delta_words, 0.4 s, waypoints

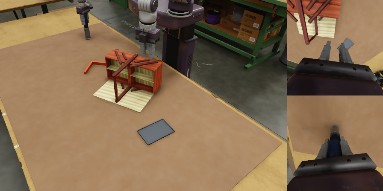R -440 670 1661, -1 100 0, -44 -1 -90, 34. L 17 509 890, 0 100 0, 85 0 -52, 30. Base. Camera 802, 0 64 77, 100 0 0

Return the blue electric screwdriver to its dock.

R down 1 away 1 tipaway 0 open 36 L left 1 away 1 B500500500
